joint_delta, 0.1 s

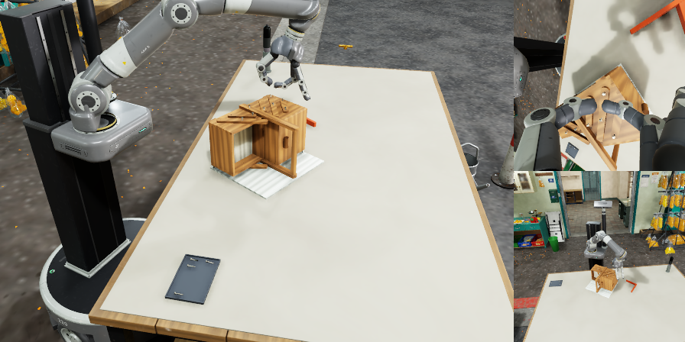R joints -39 45 4 54 -47 129 -39, 502 397 228, -30 -21 -93, 76 54 -37, 7, tips 0 -16 158, 30 125 157, 0 14 160, -30 122 159. Torso joints 633. Base. Camera 1168 -934 855, -40 73 -55, 88 48 0

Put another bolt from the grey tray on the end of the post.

R504484496497489523488499t500500500i500500500m500501500r500503497 B500500500
